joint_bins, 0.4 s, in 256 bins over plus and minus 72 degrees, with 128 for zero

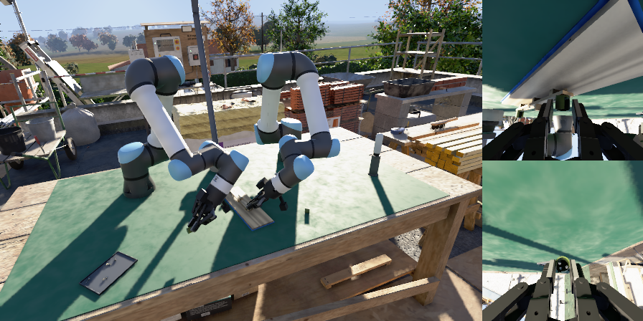R joints 26 24 113 124 133 109, 524 -232 73, 14 -69 -71, 98 21 -1, 19. L joints 15 29 105 108 51 54, 462 16 50, -49 -51 -71, 73 -68 -1, 26. Camera 1313 -317 676, -85 29 -43, 35 94 -5

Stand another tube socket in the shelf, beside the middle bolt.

129 128 127 125 127 125 1 127 127 127 126 128 127 79
